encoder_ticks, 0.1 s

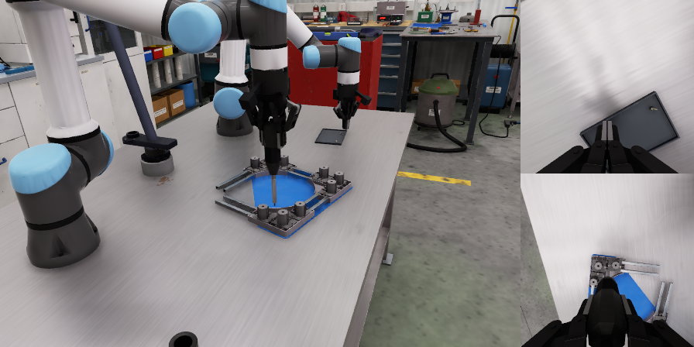R joints 17 -1 109 109 90 117, 472 -154 986, 1 0 -100, -99 17 -1, 34. L joints -26 7 130 137 90 -52, 494 484 816, 1 0 -100, -44 -90 0, 0. Camera 791 -895 1283, -39 81 -43, 91 41 -4
2241,2042,3287,3291,3071,3374,34,1752,2127,3532,3609,3070,1457,0

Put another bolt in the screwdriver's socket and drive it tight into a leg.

2238,2044,3314,3319,3075,3374,25,1752,2127,3532,3609,3070,1457,0
